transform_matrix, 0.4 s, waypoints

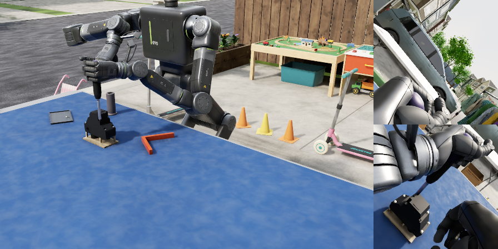R 422 40 979, 0 0 -100, 96 26 0, 0, tips 17 37 106, 19 57 108, 6 43 75, -10 41 66, -22 39 60. L 588 81 1079, 58 -81 10, -79 -59 -13, 0, tips 35 -63 103, 20 -36 69, 6 -35 69, -9 -31 65, -22 -33 59. Base. Camera 1397 1328 1423, -69 -62 -38, -66 75 0
right matrix: -0.263 0.965 0.000 0.422 0.965 0.263 0.001 0.040 0.001 0.000 -1.000 0.979; gripper: 0.000; thumb: 0.017 0.037 0.106; index: 0.019 0.057 0.108; middle: 0.006 0.043 0.075; ring: -0.010 0.041 0.066; little: -0.022 0.039 0.060
left matrix: -0.168 -0.794 0.584 0.588 0.002 -0.592 -0.806 0.081 0.986 -0.134 0.101 1.079; gripper: 0.000; thumb: 0.035 -0.063 0.103; index: 0.020 -0.036 0.069; middle: 0.006 -0.035 0.069; ring: -0.009 -0.031 0.065; little: -0.022 -0.033 0.059
base: 0.000 0.000 0.000

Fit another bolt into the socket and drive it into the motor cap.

right matrix: -0.263 0.965 0.000 0.422 0.965 0.263 0.000 0.040 0.000 0.000 -1.000 0.980; ring: -0.010 0.041 0.065; little: -0.021 0.039 0.060
left matrix: -0.163 -0.794 0.586 0.589 0.006 -0.594 -0.804 0.081 0.987 -0.127 0.101 1.071; thumb: 0.035 -0.066 0.102; index: 0.021 -0.046 0.056; middle: 0.005 -0.044 0.060; ring: -0.011 -0.041 0.055; little: -0.021 -0.042 0.049
